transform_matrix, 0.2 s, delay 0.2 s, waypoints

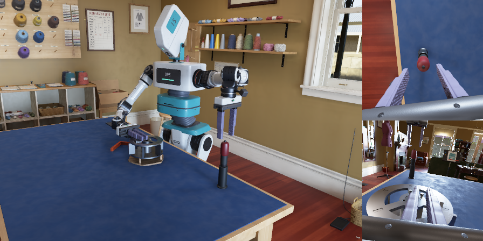R 490 140 127, 10 99 -8, 99 -10 0, 16. L 459 622 247, 0 0 -100, 99 -12 0, 66. Base. Camera 1505 1232 622, -75 -61 -26, -64 77 3
right matrix: 0.006 0.995 0.101 0.490 0.078 -0.101 0.992 0.140 0.997 0.002 -0.079 0.127; gripper: 0.016
left matrix: 0.125 0.992 -0.001 0.459 0.992 -0.125 -0.005 0.622 -0.005 0.000 -1.000 0.247; gripper: 0.066
base: 0.000 0.000 0.000

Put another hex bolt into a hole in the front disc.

right matrix: 0.007 0.994 0.105 0.489 0.084 -0.105 0.991 0.139 0.996 0.001 -0.084 0.131; gripper: 0.017
left matrix: 0.125 0.992 -0.001 0.459 0.992 -0.125 -0.004 0.622 -0.004 0.000 -1.000 0.248
base: 0.000 0.000 -0.001
